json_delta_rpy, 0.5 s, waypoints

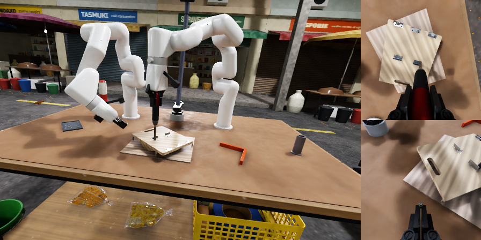R 406 -234 80, -38 61 -69, 85 52 0, 2. L 470 -39 231, 2 0 -100, 93 -36 2, 30. Camera 1171 142 391, -94 -9 -32, -12 99 7

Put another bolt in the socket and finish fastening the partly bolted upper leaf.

{"right": {"position": {"x": -0.1, "y": 1.3, "z": -0.7}, "rotation": {"roll": 0.1, "pitch": -0.1, "yaw": -0.2}, "grip": 0.00}, "left": {"position": {"x": 0.1, "y": 0.1, "z": -4.8}, "rotation": {"roll": 0.0, "pitch": 0.1, "yaw": 0.0}, "grip": 0.17}}
